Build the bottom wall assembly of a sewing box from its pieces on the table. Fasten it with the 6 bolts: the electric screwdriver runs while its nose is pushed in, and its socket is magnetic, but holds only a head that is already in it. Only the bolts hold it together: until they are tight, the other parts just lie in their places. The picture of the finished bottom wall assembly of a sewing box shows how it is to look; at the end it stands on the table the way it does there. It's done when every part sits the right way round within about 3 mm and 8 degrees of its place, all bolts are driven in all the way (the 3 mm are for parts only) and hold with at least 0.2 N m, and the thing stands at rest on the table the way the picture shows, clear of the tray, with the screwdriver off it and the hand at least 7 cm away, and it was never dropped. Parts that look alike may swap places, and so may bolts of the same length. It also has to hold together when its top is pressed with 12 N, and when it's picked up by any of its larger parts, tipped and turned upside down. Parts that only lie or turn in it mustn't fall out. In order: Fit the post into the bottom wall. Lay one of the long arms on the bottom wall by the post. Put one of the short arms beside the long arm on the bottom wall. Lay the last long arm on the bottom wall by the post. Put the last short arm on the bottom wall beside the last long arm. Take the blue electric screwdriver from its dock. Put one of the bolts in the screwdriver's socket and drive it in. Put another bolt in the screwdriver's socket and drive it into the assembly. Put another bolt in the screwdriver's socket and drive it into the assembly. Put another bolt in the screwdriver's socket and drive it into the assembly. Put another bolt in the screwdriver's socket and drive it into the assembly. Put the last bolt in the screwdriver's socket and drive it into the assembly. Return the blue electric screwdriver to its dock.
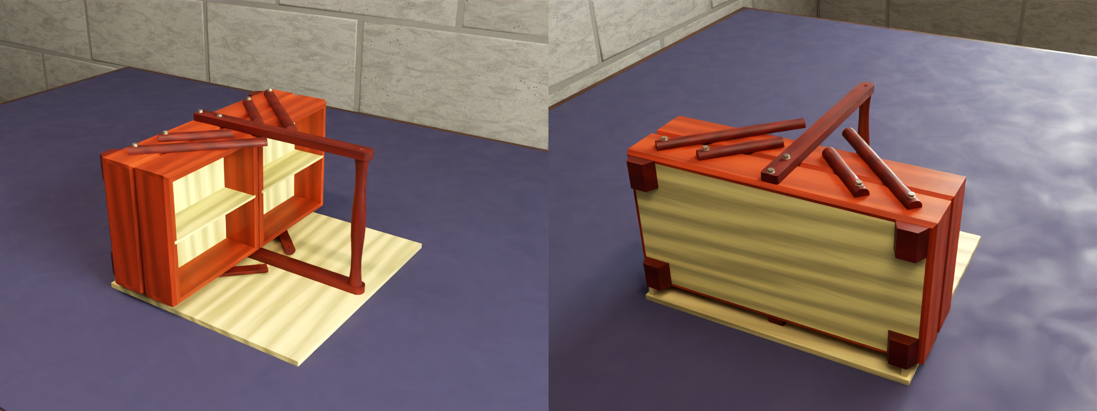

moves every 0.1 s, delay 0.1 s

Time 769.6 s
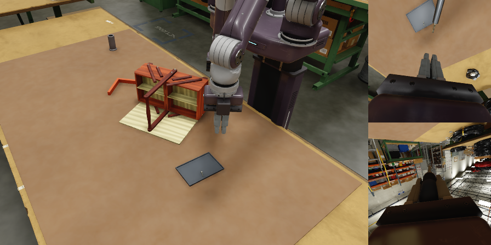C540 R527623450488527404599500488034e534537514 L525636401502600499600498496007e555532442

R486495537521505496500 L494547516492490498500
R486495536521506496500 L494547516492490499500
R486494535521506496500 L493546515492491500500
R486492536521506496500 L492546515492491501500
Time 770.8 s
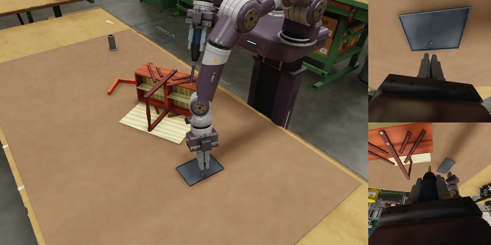C540 R510616496487594469592500460033e533503548 L517686415507597477596499528007e538567447

R490492538519511490500
R492497530515509492500
R495506520510507495500
R497513510506504498500
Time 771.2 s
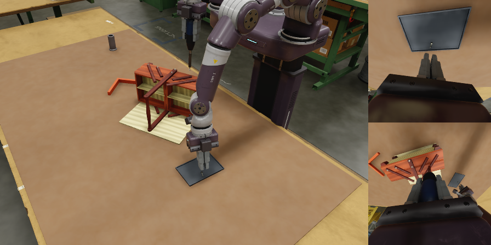C540 R505614511499600497584499446034e528502548 L517686415507597477596500528007e538568447

R500514504
R501509501500500500500
hold
hold
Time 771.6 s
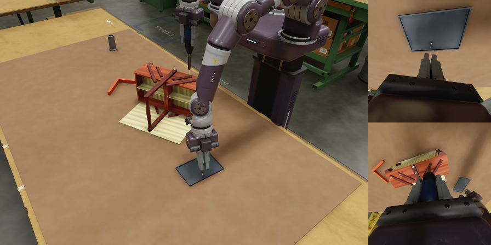C540 R505619513500600500583500444034e526504544 L517686415507597477596500528007e538567447

hold
hold
hold
hold
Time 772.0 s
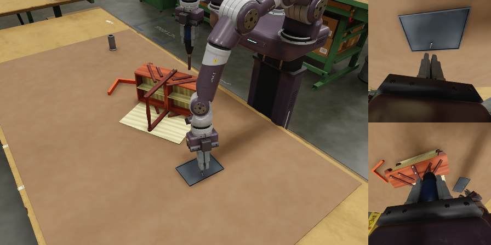C540 R505619513500600500583500444034e526504544 L517686415507597477596500528007e538568447

hold
hold
hold
hold
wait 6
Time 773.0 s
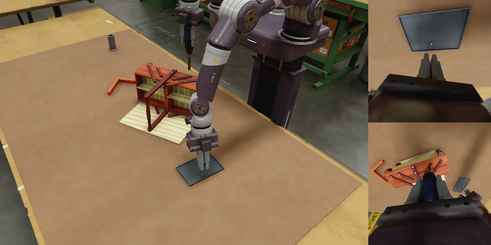C540 R505619513500600500583500444034e526504544 L517686415507597477596500528007e538567447

hold
hold
hold
hold
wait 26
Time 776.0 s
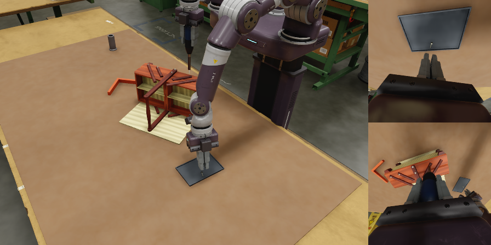C540 R505619513500600500583500444034e526504544 L517686415507597477596500528007e538567447

hold
hold
hold
hold
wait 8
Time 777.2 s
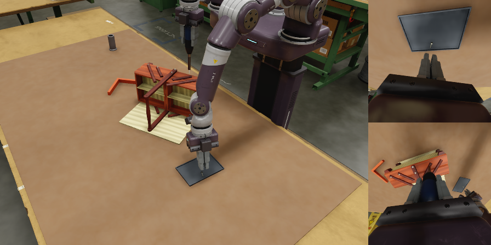C540 R505619513500600500583500444034e526504544 L517686415507597477596500528007e538567447

hold
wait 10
R502500500
R503502499
R503503499
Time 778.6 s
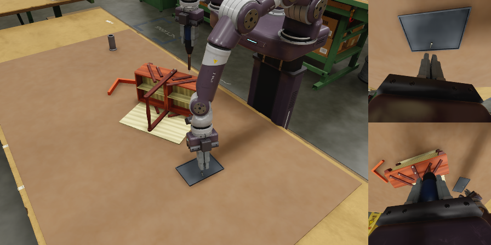C540 R505620513500600500583500444034e526504544 L517686415507597477596500528007e538567447

R502503500
R501502500
R500502501
R500502501
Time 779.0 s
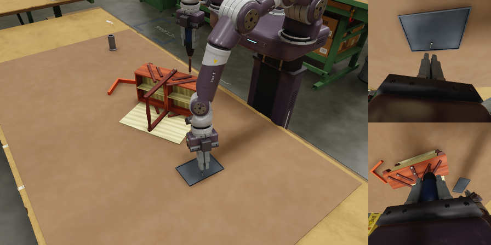C540 R505622512500600500583500444034e525505542 L517686415507597477596500528007e538567447

R501503501
R501503501
hold
R501502501
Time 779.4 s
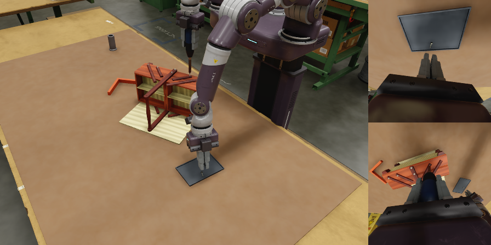C540 R505623512500600500583500444034e525505542 L517686415507597477596500528007e538568447

hold
R501500501
R501501501
R501502501
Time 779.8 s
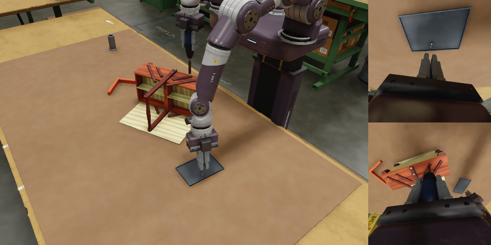C540 R505624512500600500583500444034e524506541 L517686415507597477596500528007e538567447

R501502501
R501503501
hold
hold
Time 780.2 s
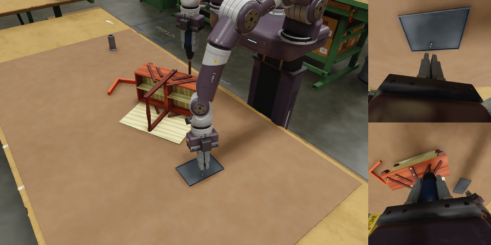C540 R505625512500600500583500444034e524506540 L517686415507597477596500528007e538568447

hold
R501502501
hold
hold
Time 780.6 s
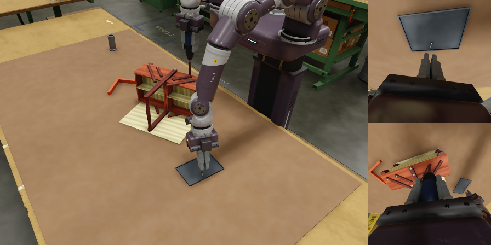C540 R505625512500600500583500444034e523506540 L517686415507597477596500528007e538568447

hold
hold
hold
hold
